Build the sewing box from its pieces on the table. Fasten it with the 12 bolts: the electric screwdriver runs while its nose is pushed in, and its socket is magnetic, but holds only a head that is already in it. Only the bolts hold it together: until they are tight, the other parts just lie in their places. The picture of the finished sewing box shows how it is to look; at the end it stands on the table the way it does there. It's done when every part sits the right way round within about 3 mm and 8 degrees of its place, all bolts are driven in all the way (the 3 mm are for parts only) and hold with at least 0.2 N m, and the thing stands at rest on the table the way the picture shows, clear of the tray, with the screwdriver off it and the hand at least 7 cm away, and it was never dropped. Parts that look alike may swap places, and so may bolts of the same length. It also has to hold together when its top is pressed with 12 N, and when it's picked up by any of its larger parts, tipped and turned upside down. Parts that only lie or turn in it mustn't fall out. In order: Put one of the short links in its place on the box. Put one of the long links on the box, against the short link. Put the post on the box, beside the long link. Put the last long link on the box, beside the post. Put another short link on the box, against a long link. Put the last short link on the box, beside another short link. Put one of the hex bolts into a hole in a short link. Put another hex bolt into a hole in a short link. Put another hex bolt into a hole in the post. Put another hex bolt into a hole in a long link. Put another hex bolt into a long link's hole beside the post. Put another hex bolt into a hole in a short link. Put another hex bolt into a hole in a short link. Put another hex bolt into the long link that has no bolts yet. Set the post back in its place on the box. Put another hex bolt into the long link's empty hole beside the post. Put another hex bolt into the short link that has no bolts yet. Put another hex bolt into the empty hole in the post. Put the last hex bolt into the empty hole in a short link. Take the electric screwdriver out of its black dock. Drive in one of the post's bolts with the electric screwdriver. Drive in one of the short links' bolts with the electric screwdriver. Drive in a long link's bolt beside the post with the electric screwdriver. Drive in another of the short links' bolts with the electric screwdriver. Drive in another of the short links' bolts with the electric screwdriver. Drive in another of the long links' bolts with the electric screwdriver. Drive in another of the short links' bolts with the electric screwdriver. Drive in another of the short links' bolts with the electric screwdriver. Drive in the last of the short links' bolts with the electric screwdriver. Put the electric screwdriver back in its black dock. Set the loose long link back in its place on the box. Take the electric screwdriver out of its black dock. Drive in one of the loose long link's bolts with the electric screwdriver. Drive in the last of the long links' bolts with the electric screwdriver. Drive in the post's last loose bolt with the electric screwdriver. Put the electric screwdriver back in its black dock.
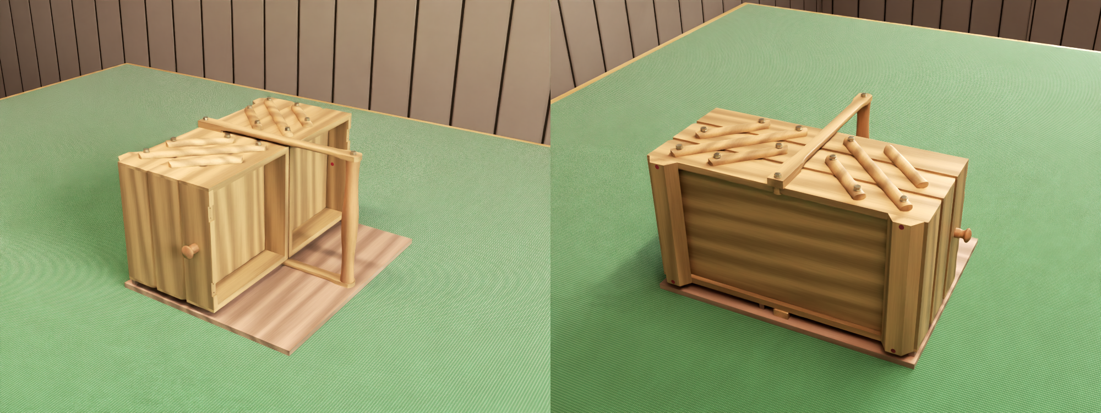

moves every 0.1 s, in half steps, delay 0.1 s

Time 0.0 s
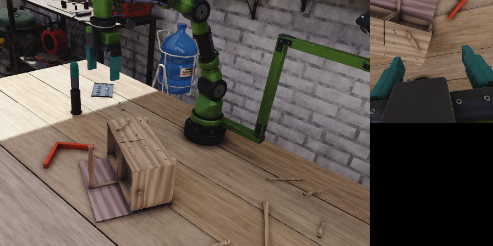C529 R451597487501600499423501564094e515550529

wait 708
R500500500500500500460
R500508513500496500460
R500518527500492500460
R500532548500486500460
R499546565500480500460
R500554580500476500472
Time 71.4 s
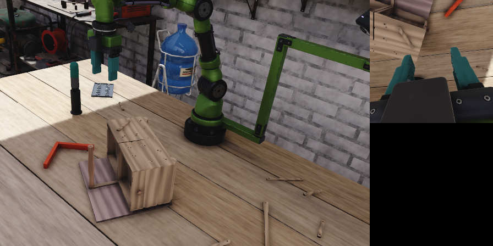C529 R451602494500600499418501558054e517549532

R501556585500476500500
R501556585500474500500
R500558586500474500500
R495560585502474499500
R493558586502474499500
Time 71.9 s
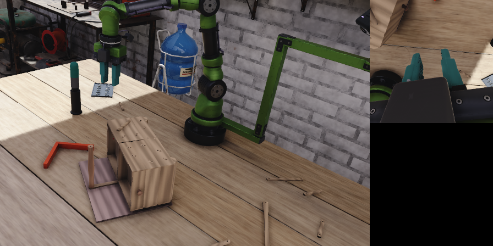C529 R450617517501600499407501537032e523546539

R496558587500476500500
R498558589500476500500
R498556589500474500500
R500556588500474500500
R501556590501474502500
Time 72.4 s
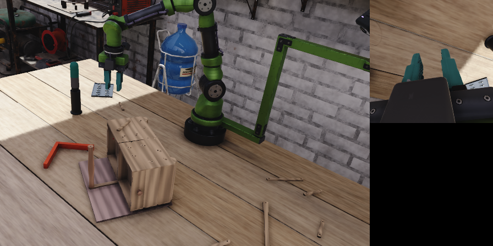C529 R449633540501600499401501514032e522546543

R499558592503474501500
R497560591502474499500
R498560589500474500500
R498558589500474500500
R500558586500474500500e453520517
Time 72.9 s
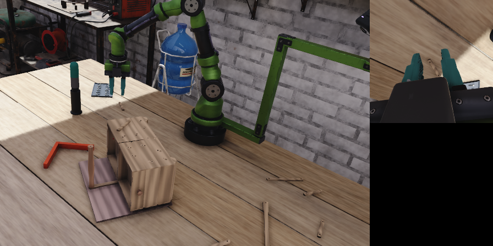C529 R449649565501600499400501490032e513549547

R499556584501476502500e449524512
R496554581501476502500e447528512
R495548573503478501500
R498538559502482499500e459526515
R497526543500486500500
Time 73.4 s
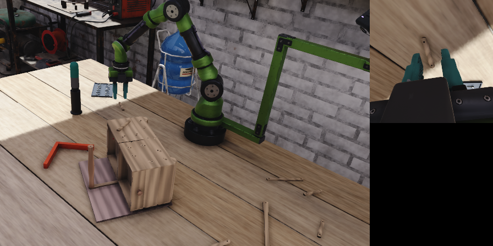C529 R448663585501600500405500469032e500556552

R498518528500490500500
R500508515
hold
R500500500
hold
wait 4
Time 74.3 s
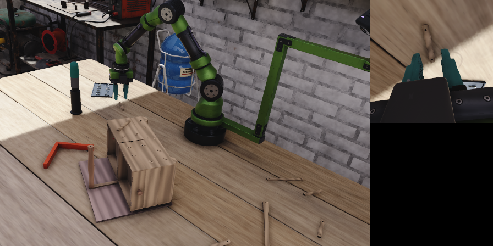C529 R448666591501600500407501464032e496559555

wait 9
R502506499500500500497
R503518497
R505526494
R505530494
R503528495
R503524497500498500497
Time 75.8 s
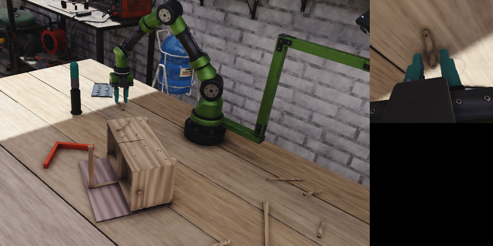C529 R449671590501600500407501464029e494560556

R501518497
R500516500501500502497
R500512500
R502506499500500500497
hold
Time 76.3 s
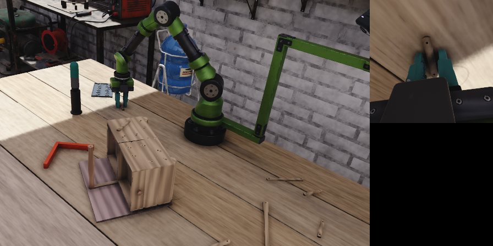C529 R449676589500600500407500463023e492562556

R499506498500500500497
hold
R497506499500500500497
hold
R500506500500500500497
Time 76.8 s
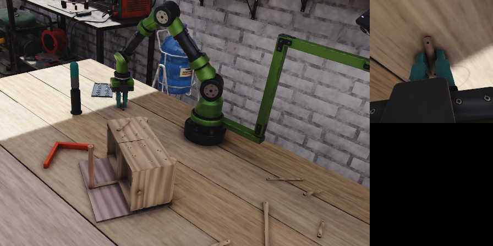C529 R449676589501600500407501464016e492562556

hold
R500506500500500500497
hold
R500506500500500500497
hold
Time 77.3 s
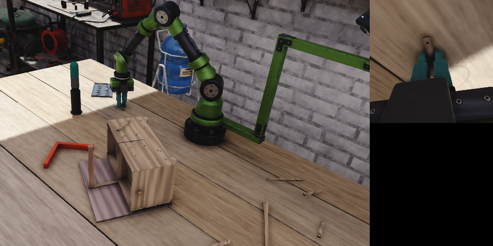C529 R449676589501600500407501464013e492562556

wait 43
R500504500500500500496
R500494500
R499476498e509490489
R497456482500502500500
R493444458500506500500
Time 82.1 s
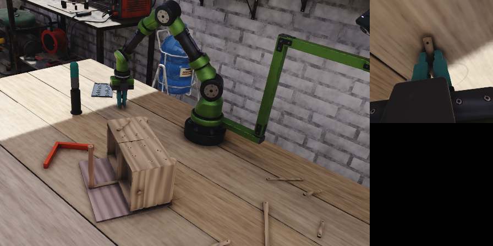C529 R449673589500600500407500464011e493561555

R492444435500512500492
R493450418500514500500
R496456413500516500500
R500456412497516499500
R501456410497516499500
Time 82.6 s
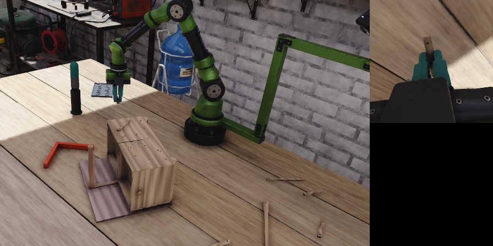C529 R448659570500600500403500475011e503554545

R502454407500516500500
R504454406500516500500
R509454409499516498500
R512454410499516498500
R514454412500516500500
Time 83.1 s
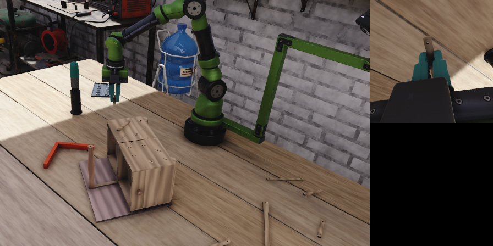C529 R449647545501600500401501490011e514549539

R519454414498516501500
R521452414498518501500
R525454413500518500500
R529456411499516498500
R533460412499516498500
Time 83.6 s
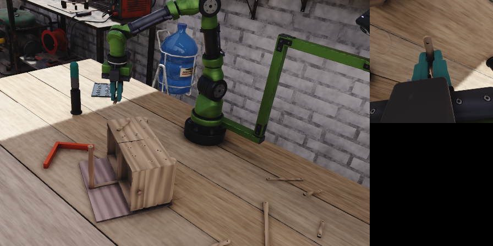C529 R455634522500600500400500505011e524546538

R536464413500518500500
R540470414500518500500
R546476412500518500500
R552484412500518500500
R555490414498516501500
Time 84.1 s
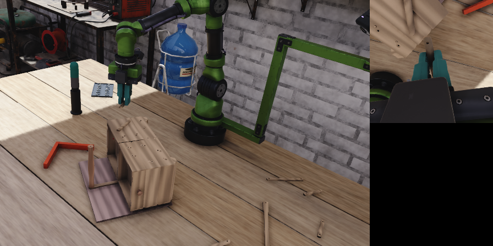C529 R466626498500600500402500521011e529545537

R557494420497516499500
R554498425499514498500
R542512441499512498500
R529526459500508500500
R519530479498504501500
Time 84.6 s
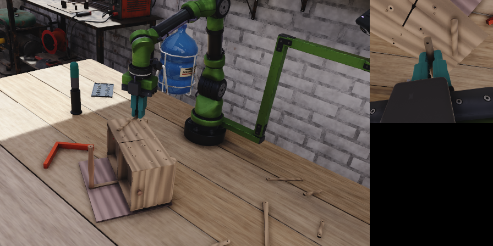C529 R479626480501600500406501534011e531546533

R508528493498502501500
R502518499
hold
hold
hold
R500500500
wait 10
R500508500
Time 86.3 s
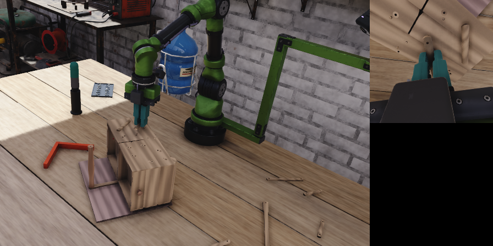C529 R481631478501600499406501535011e530546532

R500520500
R500524500
R500520500
R501514502
R503508501
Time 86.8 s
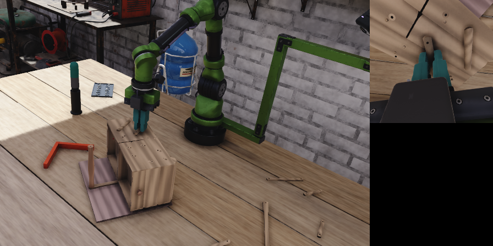C529 R481636478501600499406501535011e529546530

R501504502
R500504500
hold
R500504500
hold
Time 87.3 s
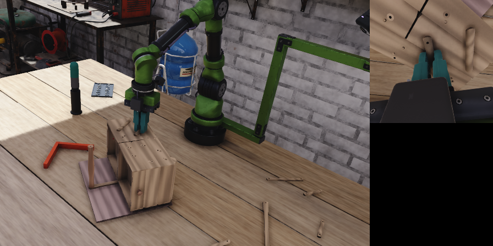C529 R481637478501600499406501535011e529546530

R500502500
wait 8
R500502500500500500514
R500500500500500500510
hold
hold
hold
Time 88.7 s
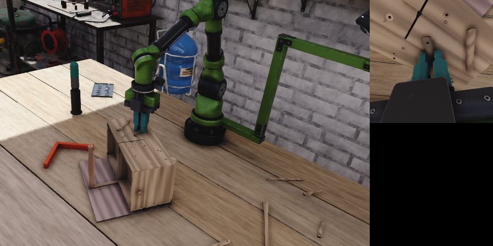C529 R481637478501600500406501535019e529547530

hold
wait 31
R500496500
R501480497
R506466492500500500511
R523458472500506500500
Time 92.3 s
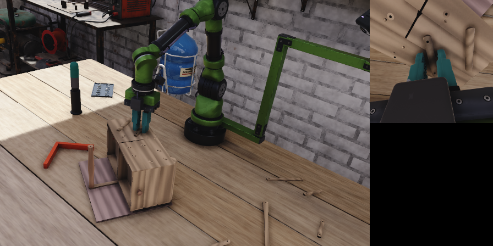C529 R482636478501600500406501535021e529546530

R540454452500512500500
R554458439500516500500
R561464433500518500500
R563468428500520500500
R561470427500520500500
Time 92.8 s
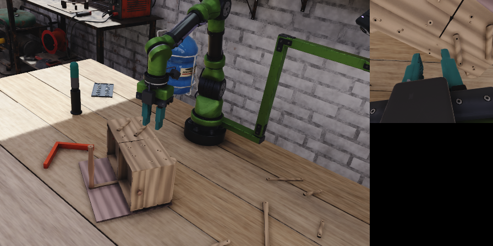C529 R493625465501600500411501545032e532546529

R562478424499520498500
R562490424500520500500
R562506424500522500500
R561522427498522501500e512520444
R562540430497522499500
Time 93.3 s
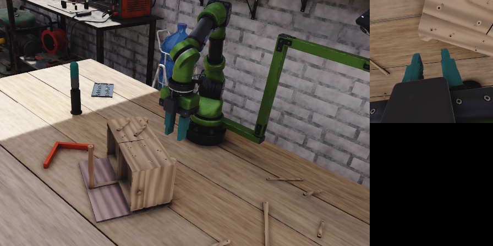C529 R509620445500600500421500562032e532550518

R559552433499522498500
R554562437500520500500
R551568440498520501500
R547572443498520501500
R544574446498518501500
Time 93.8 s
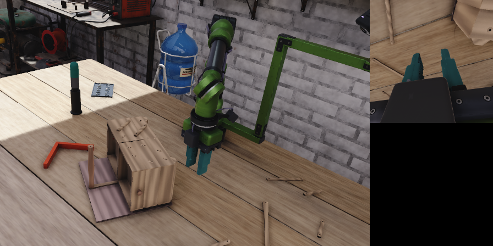C529 R525634428500600500435500576032e536558502

R542574447498518501500
R542574447497520499500
R541574450499518498500
R538572453500516500500
R534562460498514501500
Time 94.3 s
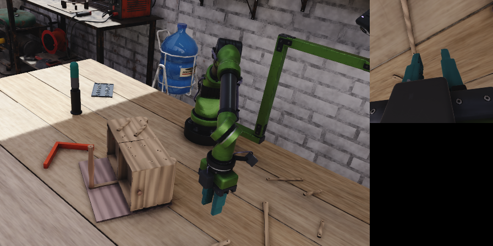C529 R536654414501600500449500586032e540572487

R526550469498512501500
R518534478497508499500
R512522484499506498500
R505510490
hold
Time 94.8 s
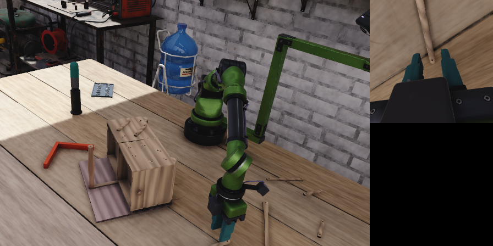C529 R543666406501600500458500591032e544583479

hold
hold
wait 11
R500500500500500500497
R492508496
R483518493
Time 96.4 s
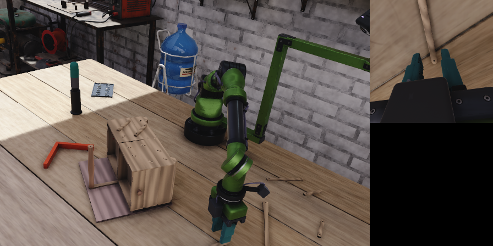C529 R543666405501600500458501591032e544583479

R478526490
R478528490498500501497
R486528494
R492522496500500500497
R497518499
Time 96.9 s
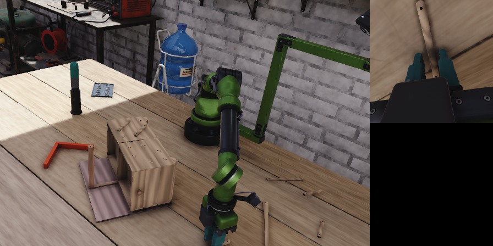C529 R538673403501600499458501591022e541588476

R498516501500500500497
R500512500
hold
R500504500500500500497
hold
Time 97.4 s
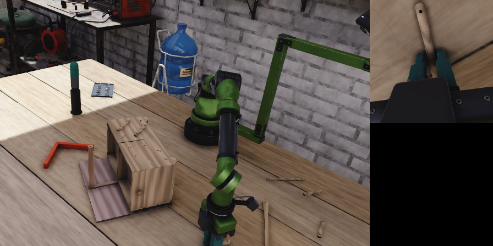C529 R538676403501600500459501591018e541590475

R500504500500500500497
hold
R500504500500500500497
hold
R500502500500498500497
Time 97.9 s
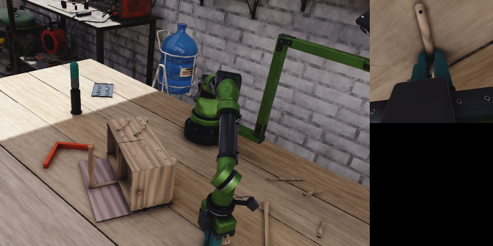C529 R538676403501600500459501591013e541590475

hold
R500502500500500500497
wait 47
R500500500500500500496
R500484500
R497464503497502499500
R485440511491506497500
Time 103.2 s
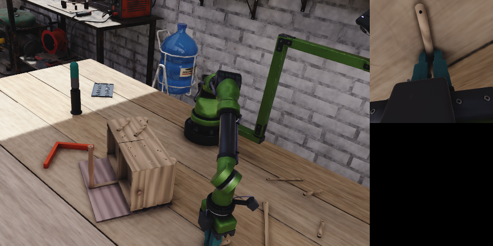C529 R538675403500600500458500591011e541589476

R471428522484510495500
R458424532479514492500
R451426538475516493500
R448426541473516494500
R446426542471516494500
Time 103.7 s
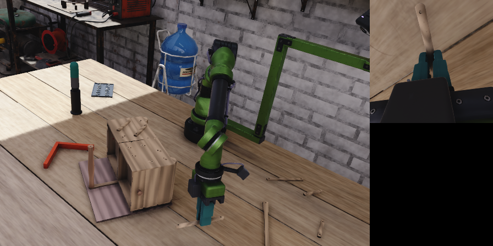C529 R530657410505598483468518593011e536569489

R444426543471518494500
R442428543471518494500
R440428544472516496500
R440428544472516498500
R438430544472516498500
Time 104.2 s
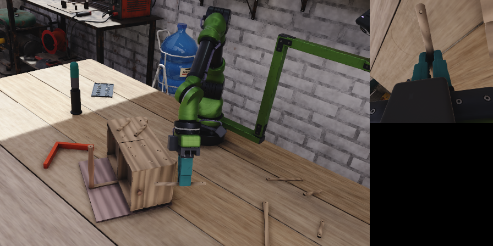C529 R514637421504590456484544588011e532552513

R435432546471516501500
R435432547471516501500
R437434547471516503500
R435438547471516503500
R437444547473516502500
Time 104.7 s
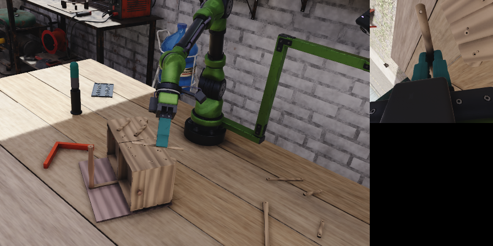C529 R498619433496575433496566575011e534545534

R444450543478514503500
R452458536482510503500
R466472525487506504500
R479482515490504503500
R490492507
